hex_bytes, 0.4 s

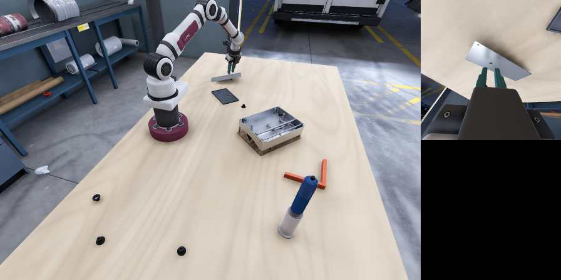R 123 530 1232, -4 90 43, -87 19 -46, 17. Camera 591, 0 66 75, 100 0 0

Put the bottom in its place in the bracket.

81A7FF8937FA7FE7F3CB3
